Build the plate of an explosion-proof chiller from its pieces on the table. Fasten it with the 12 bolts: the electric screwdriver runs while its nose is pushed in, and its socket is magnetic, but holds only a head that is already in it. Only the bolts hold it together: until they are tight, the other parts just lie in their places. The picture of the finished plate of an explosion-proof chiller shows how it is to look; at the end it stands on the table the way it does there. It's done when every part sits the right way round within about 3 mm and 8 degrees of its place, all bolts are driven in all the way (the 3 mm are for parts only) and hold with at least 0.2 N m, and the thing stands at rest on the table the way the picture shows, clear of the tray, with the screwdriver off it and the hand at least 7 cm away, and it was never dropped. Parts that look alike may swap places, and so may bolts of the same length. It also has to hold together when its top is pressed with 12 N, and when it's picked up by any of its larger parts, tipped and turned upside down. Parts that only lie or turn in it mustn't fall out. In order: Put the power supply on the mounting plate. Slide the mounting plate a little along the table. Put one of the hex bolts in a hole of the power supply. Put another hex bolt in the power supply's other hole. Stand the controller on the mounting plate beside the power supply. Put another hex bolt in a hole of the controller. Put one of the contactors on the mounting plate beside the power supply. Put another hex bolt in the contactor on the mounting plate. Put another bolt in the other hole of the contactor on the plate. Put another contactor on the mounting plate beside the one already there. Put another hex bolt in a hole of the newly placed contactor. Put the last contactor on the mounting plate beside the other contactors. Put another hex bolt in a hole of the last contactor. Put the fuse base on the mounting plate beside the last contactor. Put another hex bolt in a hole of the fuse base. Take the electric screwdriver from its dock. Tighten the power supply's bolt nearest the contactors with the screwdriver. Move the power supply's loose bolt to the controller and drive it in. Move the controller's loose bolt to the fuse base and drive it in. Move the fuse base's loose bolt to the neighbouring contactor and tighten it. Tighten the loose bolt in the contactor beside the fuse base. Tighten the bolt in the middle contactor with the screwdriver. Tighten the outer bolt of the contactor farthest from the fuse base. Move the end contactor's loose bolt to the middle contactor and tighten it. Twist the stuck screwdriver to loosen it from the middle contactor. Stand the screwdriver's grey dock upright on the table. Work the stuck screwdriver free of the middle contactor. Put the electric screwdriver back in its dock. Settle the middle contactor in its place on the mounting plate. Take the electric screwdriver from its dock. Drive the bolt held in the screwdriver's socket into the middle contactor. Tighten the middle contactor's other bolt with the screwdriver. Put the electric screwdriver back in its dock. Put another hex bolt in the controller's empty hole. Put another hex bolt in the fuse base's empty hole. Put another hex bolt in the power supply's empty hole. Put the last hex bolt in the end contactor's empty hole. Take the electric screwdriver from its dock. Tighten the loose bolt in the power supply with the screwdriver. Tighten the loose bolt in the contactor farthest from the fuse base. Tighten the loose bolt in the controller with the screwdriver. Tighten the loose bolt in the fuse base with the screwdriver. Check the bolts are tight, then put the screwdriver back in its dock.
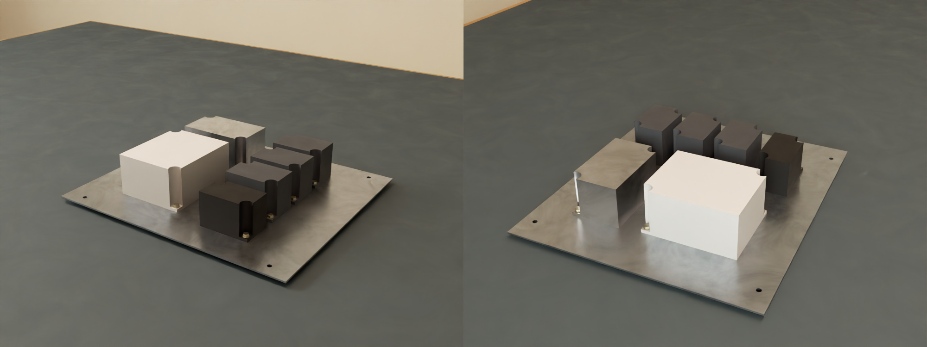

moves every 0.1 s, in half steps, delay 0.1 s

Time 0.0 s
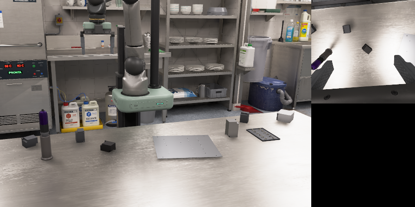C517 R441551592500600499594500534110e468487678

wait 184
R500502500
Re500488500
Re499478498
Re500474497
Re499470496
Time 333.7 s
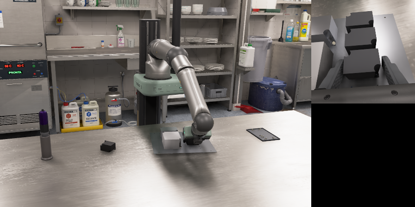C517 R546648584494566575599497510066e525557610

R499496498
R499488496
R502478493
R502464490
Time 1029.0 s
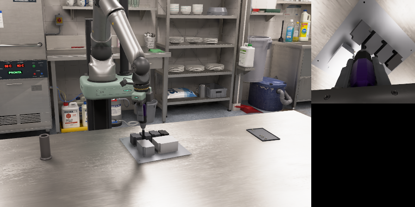C517 R490618577506600506533493594031e443492612

R501520504494502500500
R500520500497502500500
R500520497500500500500
R499520493504500499500
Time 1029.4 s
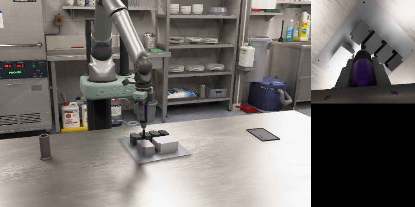C517 R490618578504600504533495594031e446491614

R498520488509500498500
R496520483512500495500
R493520482515500493500
R490520482514502491500
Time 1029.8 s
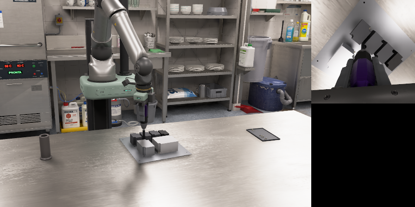C517 R491618576503600509533490594031e446493611

R489522483511502488500
R487522488510502487500
R488522492505502488500
R492522496501502489500
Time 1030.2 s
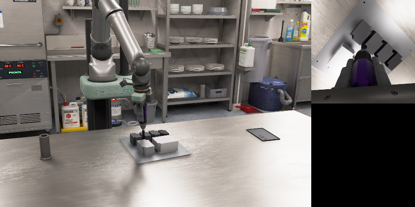C517 R489618576507599510532488594031e442494610

R494520500496502493500
R500520503495502497500
R504520507493500501500
R504520507493500501500
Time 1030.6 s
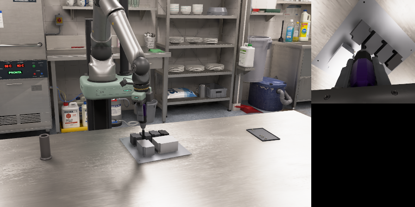C517 R490618577506600506533493594031e443492612

R501520504494502500500
R501520502497500500500
R500520497500500500500
R499520493504500499500
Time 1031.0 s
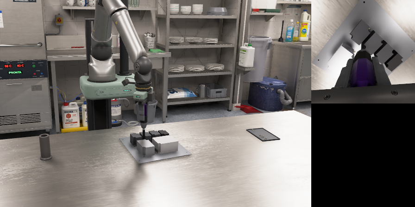C517 R490618578504600504533495594031e447491614

R500522487509500498500
R497522484512500495500
R496522483515502493500
R491522484514502491500
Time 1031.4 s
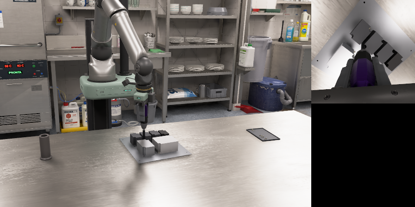C517 R491618576503600509533490594031e446493612

R490522485512502487500
R488522489510502487500
R489522493505502488500
R490522498501502489500
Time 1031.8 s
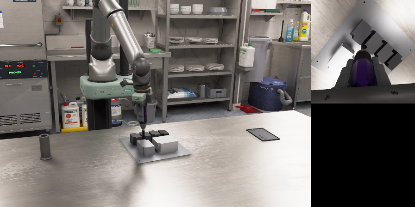C517 R490618576507599510532489594031e443493611

R493522501498502491500
R498522504495502497500
R502520506493500501500
R502520506493500501500
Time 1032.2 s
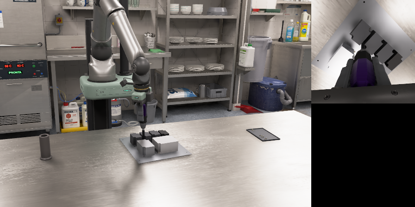C517 R490618577506600506533493594031e444492612

R501520504494502500500
R500520503497502500500
R499520498500500500500
R499520493506500500500
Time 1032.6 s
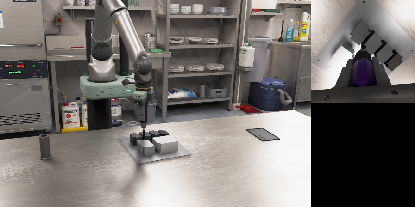C517 R490618578504600504533495594031e447491614

R498520488510500499500
R496520485513500497500
R493522482515502493500
R490522485514502491500
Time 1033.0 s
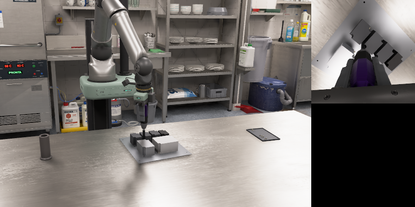C517 R491618576504600509533490594031e446493612

R488522486512500490500
R487522490510502487500
R486520493505502488500
R490520498502502490500
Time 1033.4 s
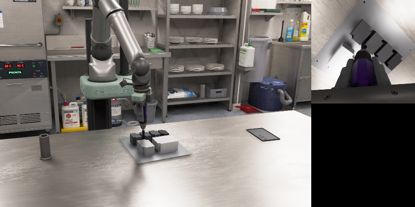C517 R489618576507599510532488594031e443493610

R494520502498502494500
R498520504495502497500
R502520506493502501500
R502520506494500502500
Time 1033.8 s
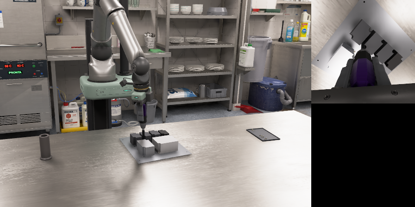C517 R490618577506600506533493594031e444491613

R501520504494500500500
R500518503494500500500
R500518503
R500514503
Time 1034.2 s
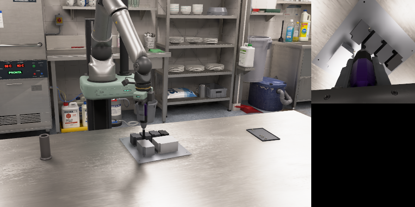C517 R490618578504600504533495594031e447490614

R498508501
R497502503
R498496504
R498496504
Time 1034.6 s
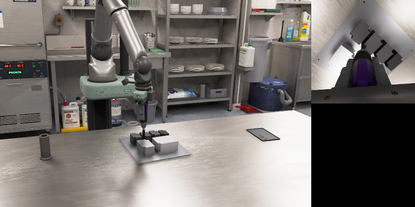C517 R490618578504600504533495594031e447490615

hold
hold
hold
hold
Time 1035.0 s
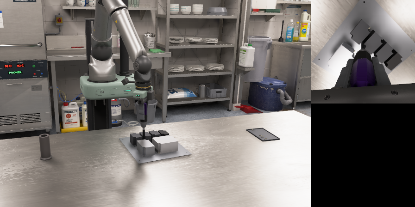C517 R490617578504600504533495594031e446490615

hold
hold
hold
hold
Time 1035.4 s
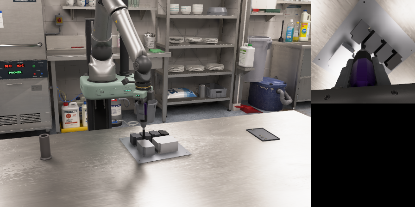C517 R490617578505600504533495594031e447489615

hold
hold
hold
hold
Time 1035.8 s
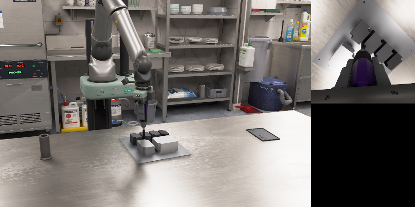C517 R490617578504600504533495594031e447489615

hold
hold
hold
hold
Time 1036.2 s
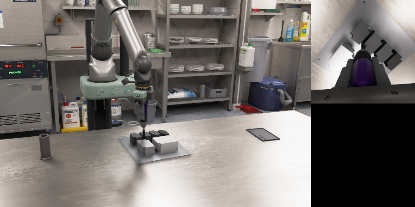C517 R490617578504600504533495594031e447489615

R500500503497500500500
hold
hold
hold
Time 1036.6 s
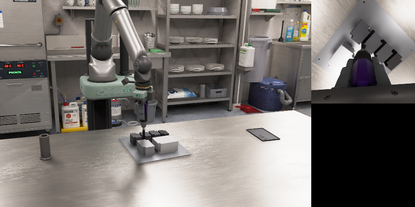C517 R490617578504600504533495594031e447490615

hold
hold
R500498503
R500496503
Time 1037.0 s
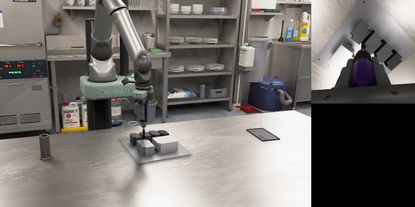C517 R490617578504600504533495594031e447490615

R500494503
R500492503
hold
hold
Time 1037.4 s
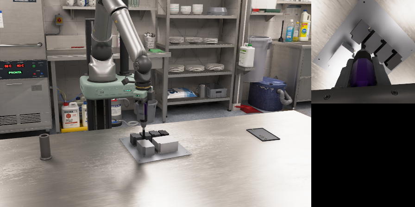C517 R490617578504600504533495594031e447490615

hold
hold
hold
hold
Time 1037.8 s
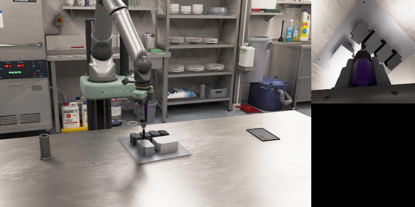C517 R490617578504600504533495594031e447489615

hold
hold
hold
hold
